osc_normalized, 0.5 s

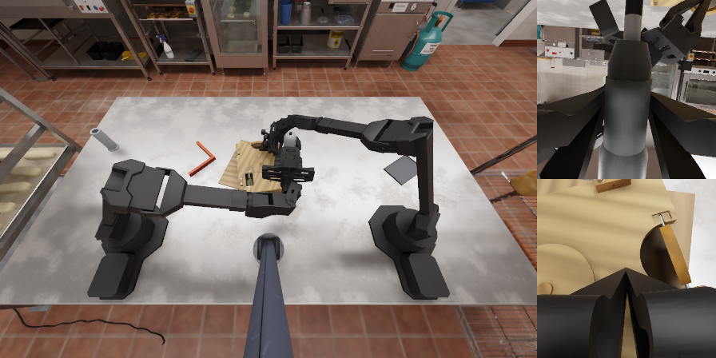R 401 29 809, 4 58 -82, 100 -7 0, 0. L 273 -64 946, 97 -9 -21, 9 100 -3, 29. Head 0 60. Camera -93 0 1412, 50 0 -87, 0 -100 0

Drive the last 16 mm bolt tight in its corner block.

[0.000, 0.000, 0.000, 0.000, 0.000, 0.000, 1.00, -0.001, -0.002, -0.001, 0.003, -0.003, -0.002, 0.42, 0.000, 0.000]
